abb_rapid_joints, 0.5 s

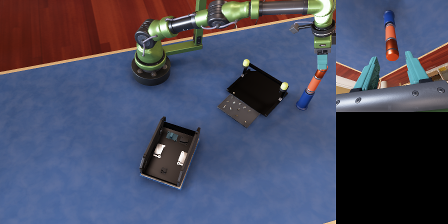R joints -50 53 31 30 -56 97 -23, 333 539 264, 18 29 -94, -85 52 0, 52. Camera 962 -178 1086, -55 15 -82, 26 97 0
MoveAbsJ [-50.1,52.6,30.7,29.7,-56.3,97.1,-23.0], vmax, fine, tool0;
g_MoveTo 52.1;

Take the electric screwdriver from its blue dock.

MoveAbsJ [-49.5,56.7,31.2,32.8,-54.4,88.6,-18.4], vmax, fine, tool0;
